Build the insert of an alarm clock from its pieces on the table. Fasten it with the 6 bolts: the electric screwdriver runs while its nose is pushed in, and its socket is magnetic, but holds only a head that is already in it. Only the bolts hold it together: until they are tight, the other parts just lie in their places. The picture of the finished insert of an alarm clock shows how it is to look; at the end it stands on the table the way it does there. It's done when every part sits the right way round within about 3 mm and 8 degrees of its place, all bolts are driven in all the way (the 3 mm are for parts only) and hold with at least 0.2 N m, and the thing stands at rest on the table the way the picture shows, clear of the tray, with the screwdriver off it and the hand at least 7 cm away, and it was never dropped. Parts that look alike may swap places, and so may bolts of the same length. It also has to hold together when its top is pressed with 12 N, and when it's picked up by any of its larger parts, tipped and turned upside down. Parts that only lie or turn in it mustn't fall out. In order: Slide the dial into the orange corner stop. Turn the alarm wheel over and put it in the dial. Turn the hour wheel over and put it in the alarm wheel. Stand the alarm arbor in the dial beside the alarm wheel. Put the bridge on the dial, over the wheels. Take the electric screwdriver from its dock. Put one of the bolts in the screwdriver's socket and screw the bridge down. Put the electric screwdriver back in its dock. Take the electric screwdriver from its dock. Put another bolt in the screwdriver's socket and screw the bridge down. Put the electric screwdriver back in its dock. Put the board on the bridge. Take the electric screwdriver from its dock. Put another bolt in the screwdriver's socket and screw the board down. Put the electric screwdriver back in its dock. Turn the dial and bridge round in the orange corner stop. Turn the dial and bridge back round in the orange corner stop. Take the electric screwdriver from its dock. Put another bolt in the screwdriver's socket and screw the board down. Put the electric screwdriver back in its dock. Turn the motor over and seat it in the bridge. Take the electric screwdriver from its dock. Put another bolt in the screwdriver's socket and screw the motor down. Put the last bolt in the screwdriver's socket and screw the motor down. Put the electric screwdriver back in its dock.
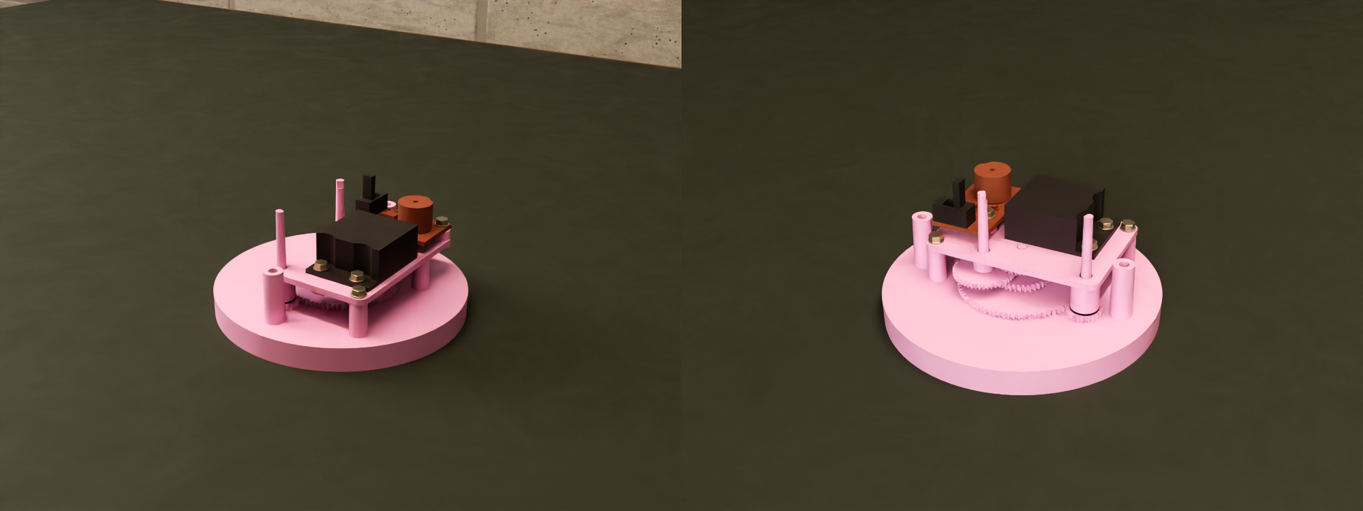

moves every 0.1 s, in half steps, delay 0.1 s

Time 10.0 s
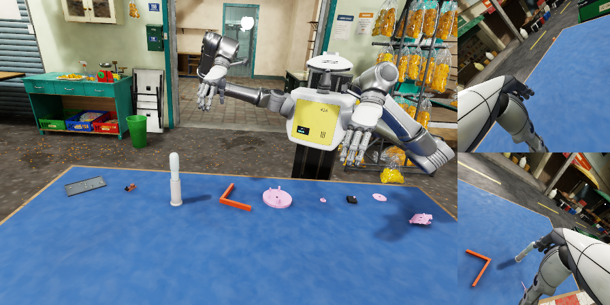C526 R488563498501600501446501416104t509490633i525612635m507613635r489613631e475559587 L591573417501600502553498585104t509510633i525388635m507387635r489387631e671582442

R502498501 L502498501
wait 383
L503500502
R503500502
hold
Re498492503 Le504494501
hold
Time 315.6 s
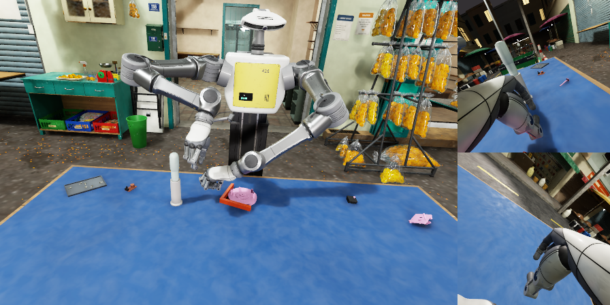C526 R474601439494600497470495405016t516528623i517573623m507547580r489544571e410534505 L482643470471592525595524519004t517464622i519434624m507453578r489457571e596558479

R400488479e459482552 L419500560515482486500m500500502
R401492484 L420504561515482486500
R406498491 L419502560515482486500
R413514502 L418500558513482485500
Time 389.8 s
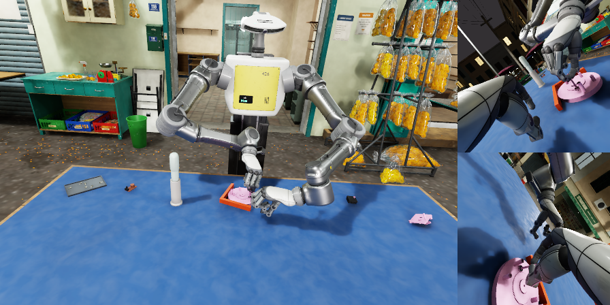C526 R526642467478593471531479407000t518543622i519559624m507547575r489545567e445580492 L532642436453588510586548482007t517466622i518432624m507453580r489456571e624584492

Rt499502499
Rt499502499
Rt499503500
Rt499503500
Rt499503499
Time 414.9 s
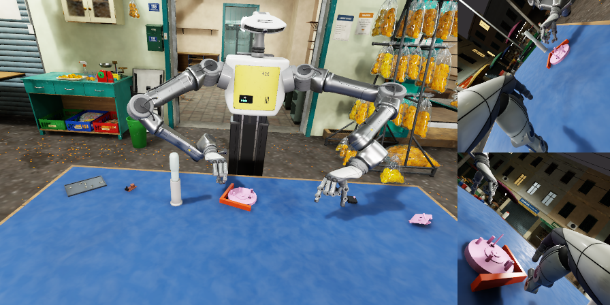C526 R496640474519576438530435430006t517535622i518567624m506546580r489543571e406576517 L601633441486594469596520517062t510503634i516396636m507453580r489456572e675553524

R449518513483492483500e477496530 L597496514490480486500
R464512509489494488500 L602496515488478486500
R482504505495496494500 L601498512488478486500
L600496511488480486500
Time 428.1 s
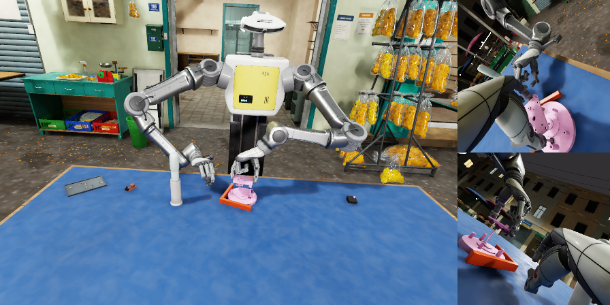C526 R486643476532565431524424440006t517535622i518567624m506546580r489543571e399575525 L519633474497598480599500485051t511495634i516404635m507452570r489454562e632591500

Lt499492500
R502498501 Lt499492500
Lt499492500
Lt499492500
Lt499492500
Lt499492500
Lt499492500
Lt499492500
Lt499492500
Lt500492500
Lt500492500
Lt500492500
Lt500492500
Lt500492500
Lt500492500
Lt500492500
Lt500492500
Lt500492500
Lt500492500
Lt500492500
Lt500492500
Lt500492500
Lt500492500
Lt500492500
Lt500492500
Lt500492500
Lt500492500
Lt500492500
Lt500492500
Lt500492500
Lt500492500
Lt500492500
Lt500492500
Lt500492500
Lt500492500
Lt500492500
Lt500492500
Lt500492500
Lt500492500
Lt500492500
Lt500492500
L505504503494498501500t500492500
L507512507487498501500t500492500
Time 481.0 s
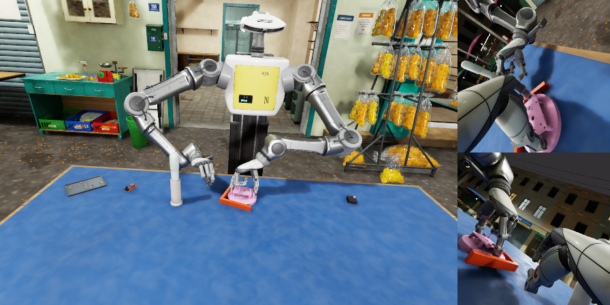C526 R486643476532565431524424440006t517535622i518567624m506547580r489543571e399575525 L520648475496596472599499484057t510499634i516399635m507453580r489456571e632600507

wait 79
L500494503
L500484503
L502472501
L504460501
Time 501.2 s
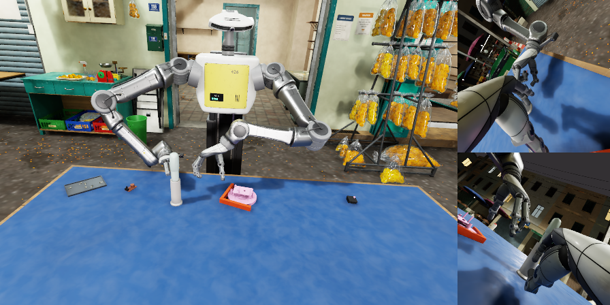C526 R449643478531565430524424440006t517535622i518567624m506547580r489543571e362575529 L483633477496596472599499483098t509509633i524389635m506401635r488409633e596593503

Lt500501500m500491500r501485498
hold
hold
hold
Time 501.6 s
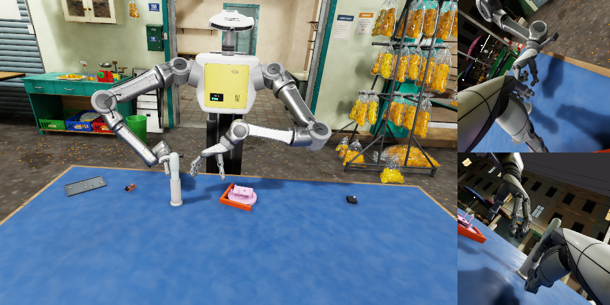C526 R449643478531565430524424440006t517535622i518567624m506547580r489543571e362575529 L483633477496596472599499483104t509510633i524389635m506388636r489387632e596593502

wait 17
Rt500501500i500499500
R495498497500502503500t501504500i501496500 L499496502496500499500
R488498489500506507500t500503499i500497499m500500499r500500499 L494494501490500500500
R473496476498512513500t500503499i500497499m500500497r500500498 L488492504483500500500
R456496465499518519500t500502499i500497499r500500497 L481488503473498501500
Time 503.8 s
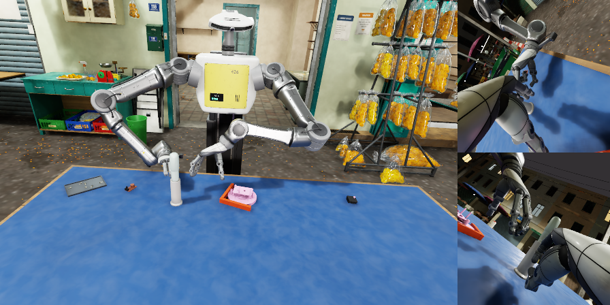C526 R447643476526566429524425439002t518537622i519564623m506547580r489543571e362574529 L482632476496594467599498483104t509510633i524389635m506388636r489387632e596593503

R448492456500522524500t500502500m500500497r500500497e494478498 L473482503466498500500
R442490450499524529500i500499500m500500498r500501498 L471480507463498501500
R439492448499524529500m500500498r500501498 L472482505461498500500
R439498448499526529500t500499501i500501501m500500502r500500504e502490490 L473482503461500500500
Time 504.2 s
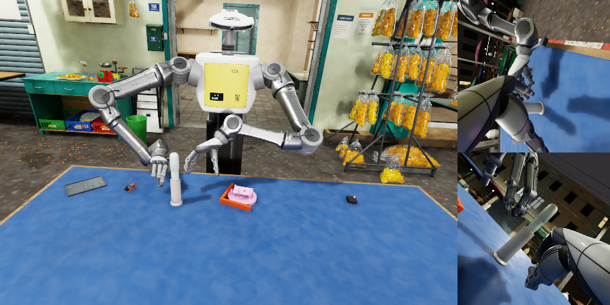C526 R433642466502568427528429435000t518539622i519562623m507547576r489544567e361570529 L476628476497584445599495486104t509510633i524389635m506388636r489387632e590600505

R438500449499526529500 L472482502461500500500
R438500452502526528500 L470484501461498500500
R432496457505526528500m500500503e504488488 L470484501461498500500
R429494462507526529500 L472486502461500500500
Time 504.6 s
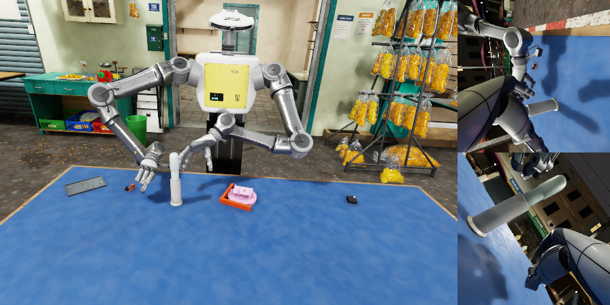C526 R418642455475567430529436429000t518539622i519562624m507547578r489544571e361568528 L469624475498565424599491489104t509510633i524389635m506388636r489387632e582607507

R427490468509524529500 L472488502461500500500
R422488475512526528500e497476493 L470484501463498501500
R420488478513526526500 L470484501463498501500
R420488478514526525500 L472486502461500500500
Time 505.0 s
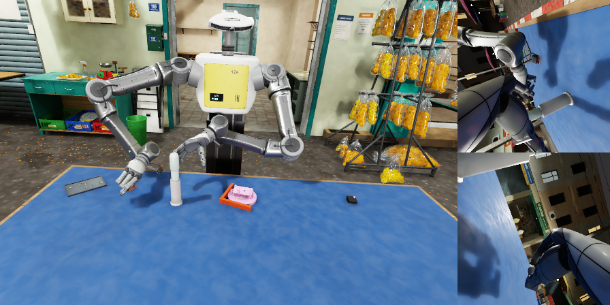C526 R401640448450564441527447419000t518539622i519563624m507546580r489544571e360564526 L463620474499541409599488493104t509510633i524389635m506388636r489387632e574613510

R420490478514526525500e504480488 L472484502461500500500
R420494478514526525500 L473484501463498501500
R423496485517524524500 L480488498470500501500
R425496496520524521500 L486492500478500500500
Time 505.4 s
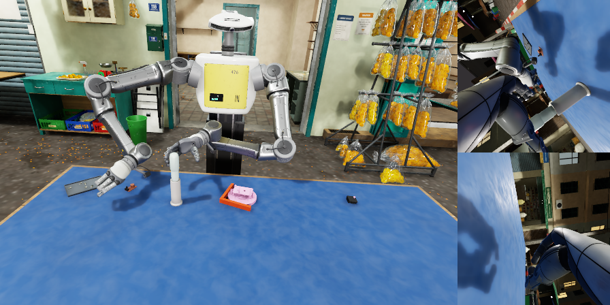C526 R382639444430558459520461410000t518539622i519563624m507546580r489544571e360560525 L456616474500515401599486498104t509510633i524389635m506388636r489387632e567616512

R428494506522524518500e503480492 L493494500486500500500
R430496510526524516500 L497498500
R430498510526524516500
R427498510527522514500
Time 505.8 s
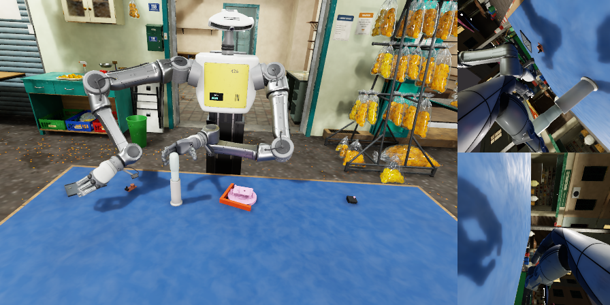C526 R366639445417553483507479402000t518539622i519563624m507546580r489544571e360555524 L454615474500507400599486499104t509510633i524389635m506388636r489387632e565616513

R427496510527522514500e504486491
R432496511526522511500 L500496503
R440498516529520508500
R443496526529520503500
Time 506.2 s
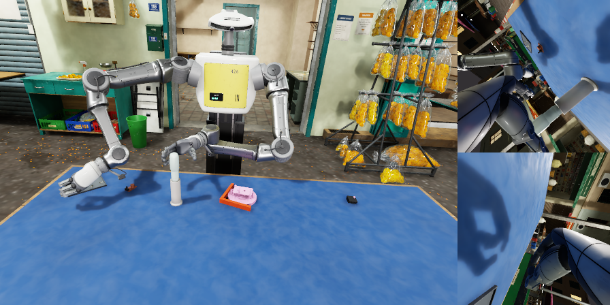C526 R349638448412546507492499400000t518539622i519563624m507546580r489544571e360553523 L454615474500507400599486499104t509510633i524389635m506388636r489387632e565616513

R445498533532518500500e501482496
R450500536533516499500
R452500534532516496500
R450496533532518496500
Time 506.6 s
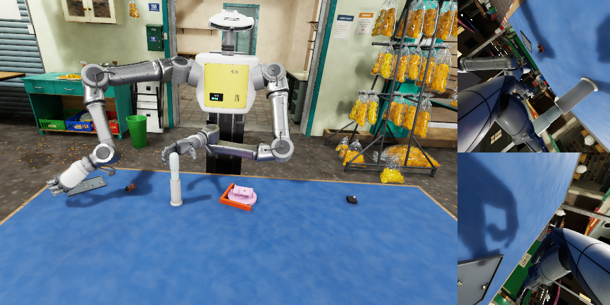C526 R338639455414542529480523405000t518539622i519563624m507546580r489544571e360549523 L454615474500507400599486499104t509510633i524389635m506388636r489387632e565616513

R453494533531516495500
R459492535531514490500
R466494538530512485500
R472496539530510482500
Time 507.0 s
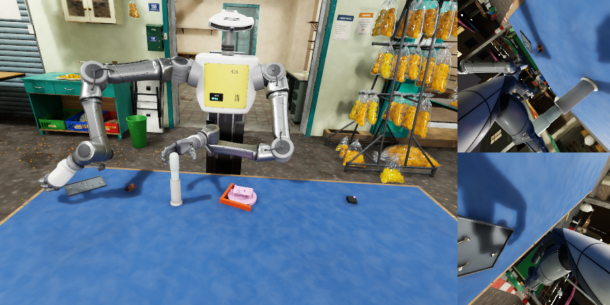C526 R327638463420538548472546416000t518539622i519563624m507546580r489544571e359546524 L454615474500507400599486499104t509510633i524389635m506388636r489387632e565616513

R478498538529508479500
R479498537528508478500e502488497
R479496537528506478500 Le500496493
R485496536526506477500e503494495
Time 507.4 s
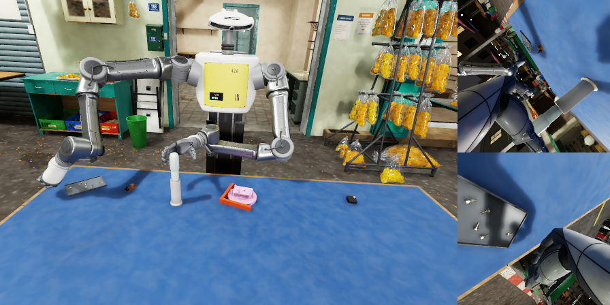C526 R322638471429537560476567430000t518539622i519563624m507546580r489544571e359543525 L454615474500507400599486499104t509510633i524389635m506388636r489387632e565616513

R491498533524504473500 Le499504494
R499494529521502470500e500492500
R505498528517500468500
R507492525514498466500
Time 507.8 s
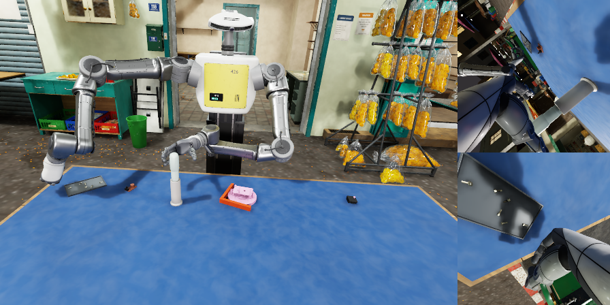C526 R321639478438540568491582444000t518539622i519563624m507546580r489544571e358542526 L454615474500507400599486499104t509510633i524389635m506388636r489387632e565616512

R508496527514498466500
R507494525514498466500
R508494523511496466500
R511494520507496466500
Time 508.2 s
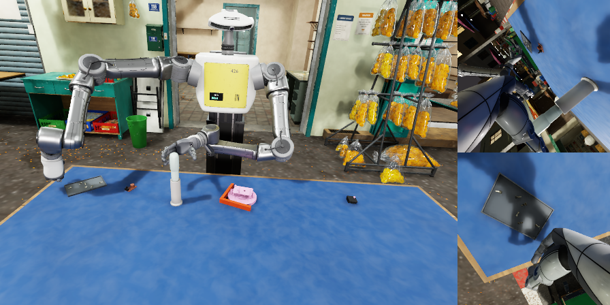C526 R322639483448547571514587453000t518539622i519563624m507546580r489544571e357540528 L454615474500507400599486499104t509510633i524389635m506388636r489387632e565615512

R513496516502494465500
R516498511500492466500
R519498508497492466500
R520500507495492465500
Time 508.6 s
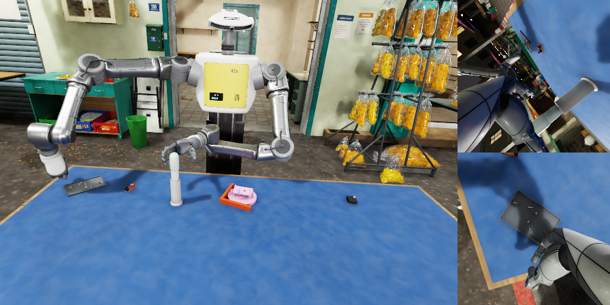C526 R325639486457558569539581456000t518539622i519563624m507546580r489544571e355540531 L454615474500507400599486499104t509510633i524389635m506388636r489387632e565615512

R520500507495492465500
R520498507495492465500
R520498502492492465500e505516493
R520500499491492467500 Le498504496
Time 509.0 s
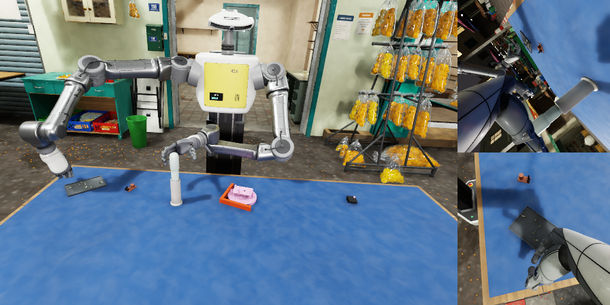C526 R330640487470571564561566456000t518539622i519563624m507546580r489544571e354542533 L454615474500507400599486499104t509510633i524389635m506388636r489387632e565615512

R521500495486490468500e503520495
R523500492482490470500 Le496512492
R522496489481490472500e500514500
R522502489481490472500
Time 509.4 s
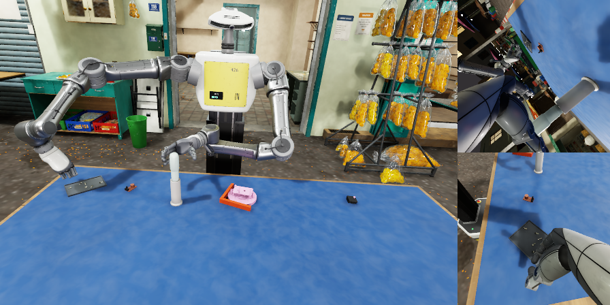C526 R335642484483583553578545456000t518539622i519563624m507546580r489544571e353544534 L454615474500507400599486499104t509510633i524389635m506388636r489387632e565614513

R520496485479492471500
R522500489479492471500
R521500490480492473500
R520502489481492475500
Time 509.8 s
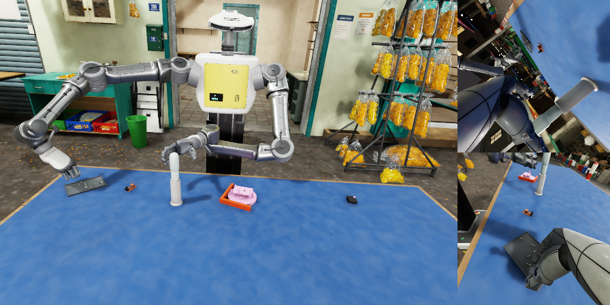C526 R340642480498592539588520457000t518539622i519563624m507546580r489544571e353548535 L454615474500507400599486499104t509510633i524389635m506388636r489387632e565616512

R516502491487494481500
R511502495492496490500
R507498500496498495500
hold
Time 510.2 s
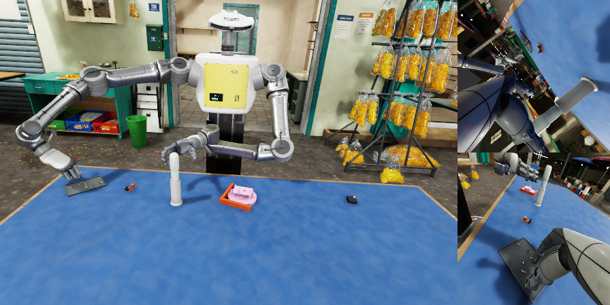C526 R342643478508595531591505460000t518539622i519563624m507546580r489544571e354553534 L454615474500507400599486499104t509510633i524389635m506388636r489387632e565616512

hold
hold
hold
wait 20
L502498494
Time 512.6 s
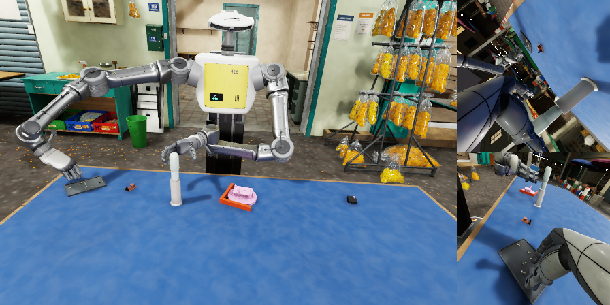C526 R343643478509595531591505460000t518539622i519563624m507546580r489544571e354553534 L454615474500507400599486499104t509510633i524389635m506388636r489387632e565616512

L501498484
L500500468
L502500452
L502500441e504476476
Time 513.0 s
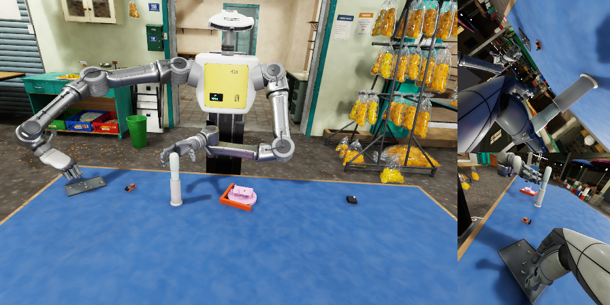C526 R343643478508595531591505460000t518539622i519563624m507546580r489544571e354553534 L454615468500507400599486499104t509510633i524389635m506388636r489387632e565615511

L503498436
L504500439
L502500441
L503500451e498482482
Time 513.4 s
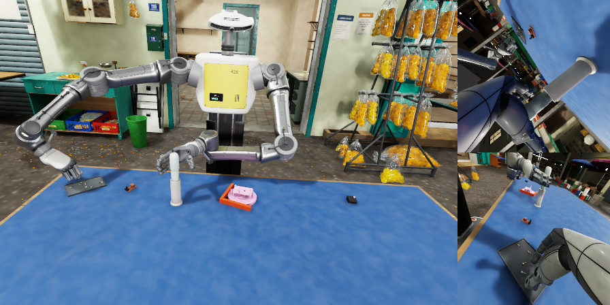C526 R343643478508595531591505460000t518539622i519563624m507546580r489544571e354553534 L454616454500507400599486499104t509510633i524389635m506388636r489387632e567610507

L503500458
L502500470
L500500478
L503498482
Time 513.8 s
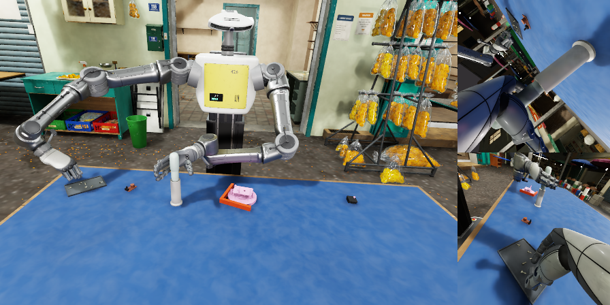C526 R342643478508595531591505460000t518539622i519563624m507546580r489544571e354553534 L454616446500507400599486499104t509510633i524389635m506388636r489387632e566607504

L502498487
L503500492
L502498497
L503498500
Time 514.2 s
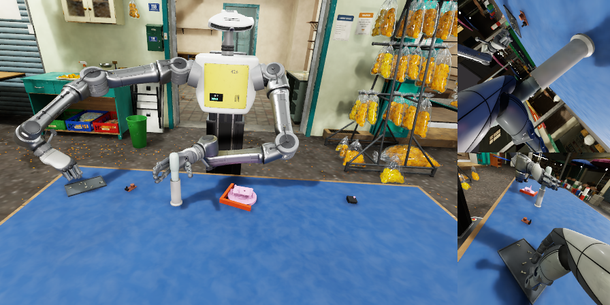C526 R342643478508595531591505460000t518539622i519563624m507546580r489544571e354553534 L454616443500507400599486499104t509510633i524389635m506388636r489387632e566607503

hold
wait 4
Li499499499m500504500r500501500
Li497499499m499523496r499517501
Li494498499m499551478r498548490
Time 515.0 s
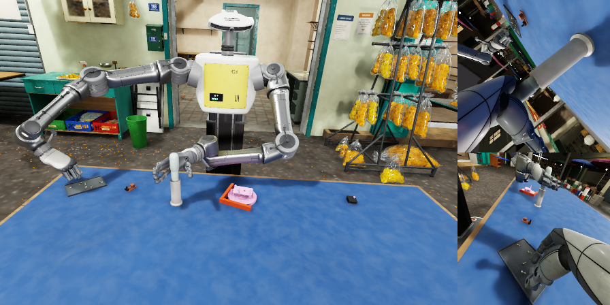C526 R343643478509595531591505460000t518539622i519563624m507546580r489544571e354553534 L454616443500507400599486499104t509510633i524389635m506389636r489387632e566607503

Li493496498m500557453r500566459
Lm501537453r501549442
Lm501514471r502520452
Lr501500481
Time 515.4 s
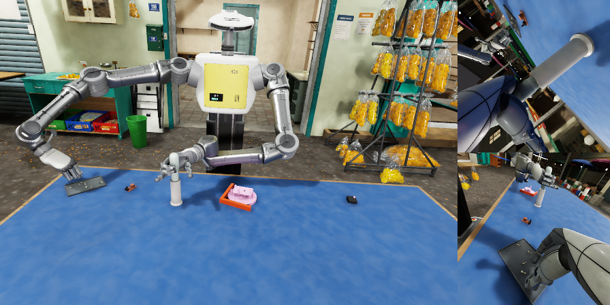C526 R343643478509595531591505460000t518539622i519563624m507546580r489544571e354553534 L454616443500507400599486499074t509510633i517390635m506450593r488455594e566607503

Lm500501497r501500494
L502498501m501501496r500499494
Lt501496501i500501500m501500494r500498490
Lt501493501i500504500m500500495r500498492
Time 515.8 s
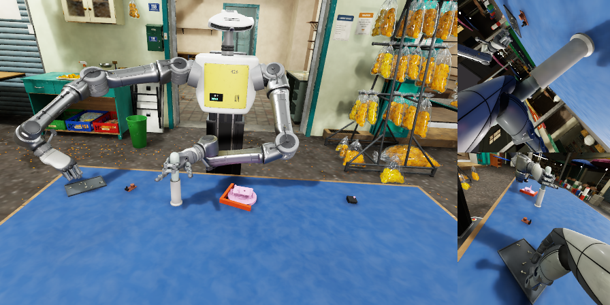C526 R343643478509595531591505460000t518539622i519563624m507546580r489544571e354553534 L454616443500507400599486499072t509510633i516391635m506453584r489459579e566607503

Li500503500m500499497
Lt501496500i500499499
Lt501497500
Lt501496500i500491498
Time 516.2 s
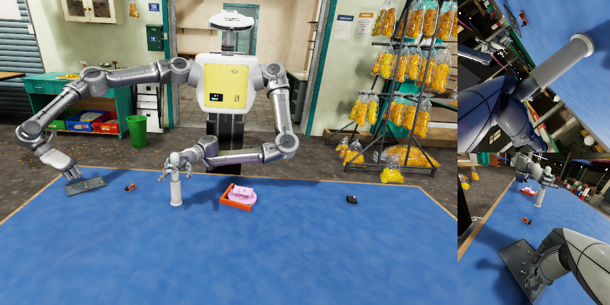C526 R342643478509595531591505460000t518539622i519563624m507546580r489544571e354553534 L454616443500507400599486499060t510503634i516399637m507454583r490459578e566607503

Lt501496500
Lt501496500
Lt501496500
Lt501496500
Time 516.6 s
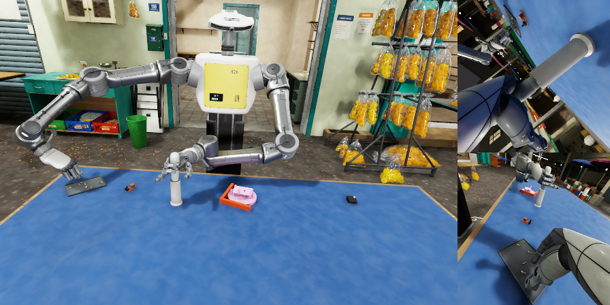C526 R343643478509595531591505460000t518539622i519563624m507546580r489544571e354553534 L454616443500507400599486499058t511497634i516391635m507454583r490459578e566607503

Lt501496500
Lt501496500
Lt501496500
Lt501496500
Lt501496500
Lt501496500
hold
Lt501497500
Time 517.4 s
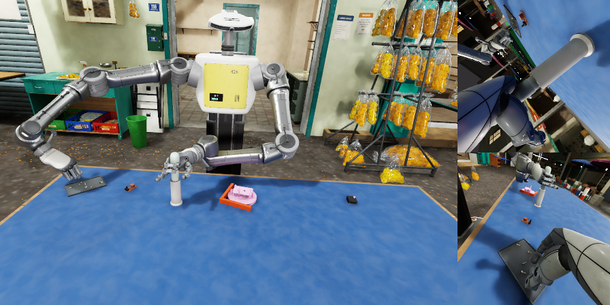C526 R343643478509595531591505460000t518539622i519563624m507546580r489544571e354553534 L454616443500507400599486499049t512488634i516391635m507454583r490459578e566607503

Lt501497500
hold
Lt500498500
Lt500498500
Lt500498500
Lt500498500
hold
Lt500498500
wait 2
Lt500499500
Lt500499500
hold
Lt500499500
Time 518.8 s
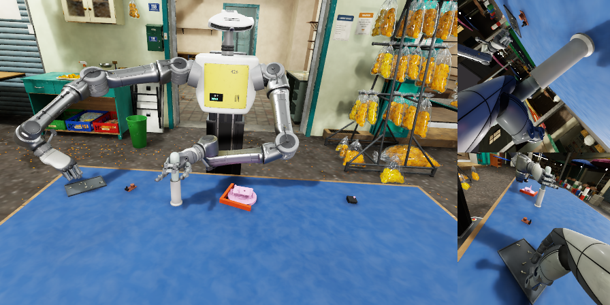C526 R343643478509595531591505460000t518539622i519563624m507546580r489544571e354553534 L454616443500507400599486499042t513481634i516391635m507454583r490459578e566607503

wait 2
Lt500502500i500501500
Lt500497499i500506501m500500496
Lt500496499
Lt500496499r500498493
Lt500498500i500498500m500500496
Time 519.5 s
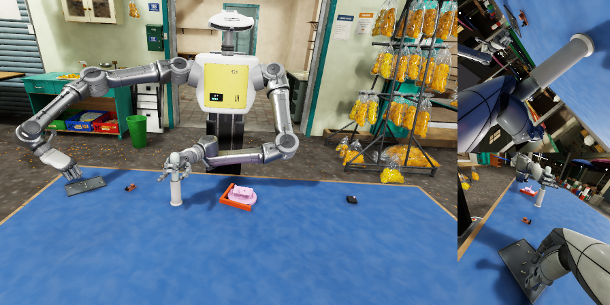C526 R342643478509595531591505460000t518539622i519563624m507546580r489544571e354553534 L454616443500507400599486499036t514479633i517400638m507454583r490459578e566607503

Lt500499500
Lt499499500m500500496r500498493
Lt500499500i499500500m500500496
Lt500498500i500501500
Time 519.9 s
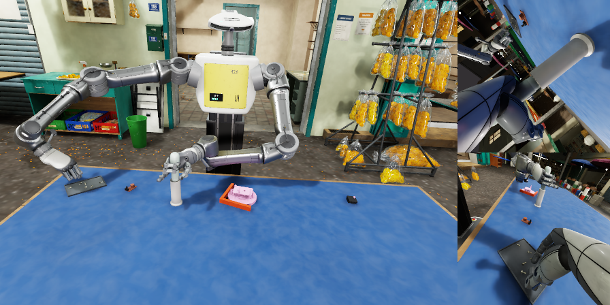C526 R343643478509595531591505460000t518539622i519563624m507546580r489544571e354553534 L454616443500507400599486499034t514477633i517399637m507455582r490460577e566607503

Lt499498500m500500495r500498493
Lt499499500
Lt499499500
Lt499499500i500501500m500500495r500497493
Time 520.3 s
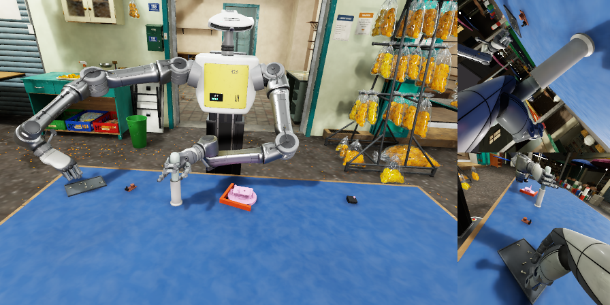C526 R342643478509595531591505460000t518539622i519563624m507546580r489544571e354553534 L454616443500507400599486499032t514475633i516400637m507455582r490460577e566607503

Lt499499500
Lt499499500
Lt499499500r500497493
Lt499499500
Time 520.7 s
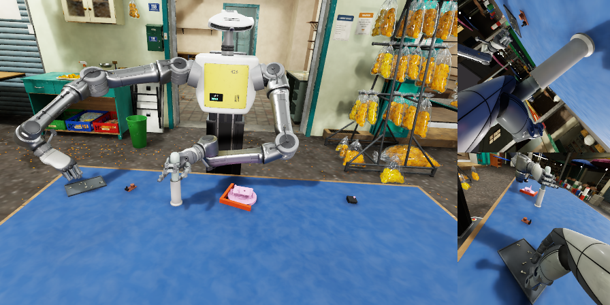C526 R342643478509595531591505460000t518539622i519563624m507546580r489544571e354553534 L454616443500507400599486499030t515474633i517401637m507456581r490461576e566607503

Lt499499500i500501500
Lt499499500m500500495
hold
Lt500499500
Li500501500
Lr500497493
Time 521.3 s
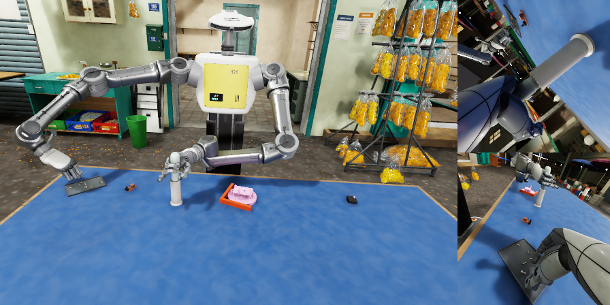C526 R342643478509595531591505460000t518539622i519563624m507546580r489544571e354553534 L454616443500507400599486499028t515473634i517402637m507456581r490461576e566607503

hold
Lt500499499
Lt500499499i500500499
Lt500499500
Lt499500500
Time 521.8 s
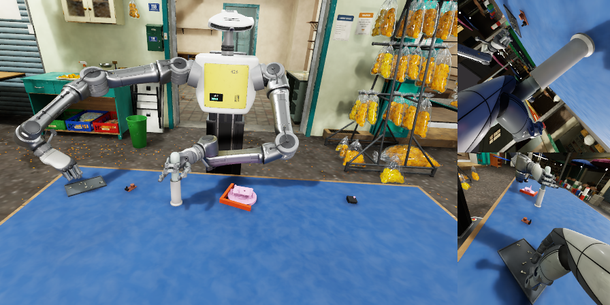C526 R342643478509595531591505460000t518539622i519563624m507546580r489544571e354553534 L454616443500507400599486499026t515472633i517403637m507457581r490461576e566607503

Lt500498500i500501500
Lt500497500i500502500
Lt500498500
Lt500498500i500502500
Lt500498500i500502500
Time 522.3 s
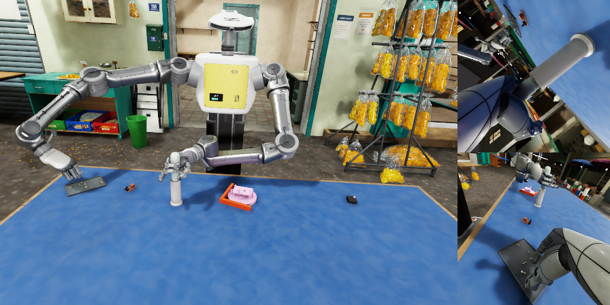C526 R342643478509595531591505460000t518539622i519563624m507546580r489544571e354553534 L454616443500507400599486499023t515470633i517405636m507457581r490461576e566607503

Lt497517501i499506499m500497499r499497497
Lm500496499r499496497
Lr499495496
Lm500496498r500496494
Lm500496497r500496493
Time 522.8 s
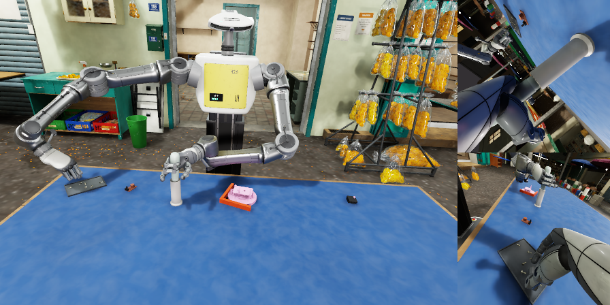C526 R343643478509595531591505460000t518539622i519563624m507546580r489544571e354553534 L454616443500507400599486499036t513485634i516411636m507454583r489460578e566607503

Lm500497496r500496492
Lm500498496r500495492
Lm500498496r500495491
Lr499495490
Lm500497495
Lt500499500i500503500m500499497r499496492
Lt500497500i500505500r500497494
